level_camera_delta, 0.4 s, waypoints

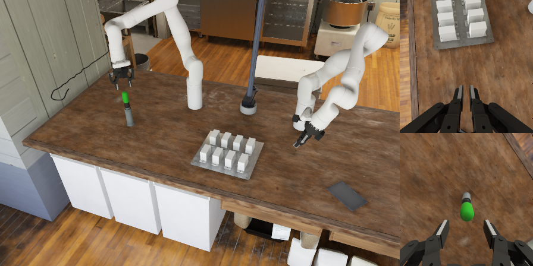R -446 922 1594, 0 100 -1, -90 -1 -43, 62. L 419 990 1157, -36 91 22, 51 0 86, 11. Camera 1190, -2 62 78, 100 3 0

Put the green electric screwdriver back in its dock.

R500494500500500500500 L500500500
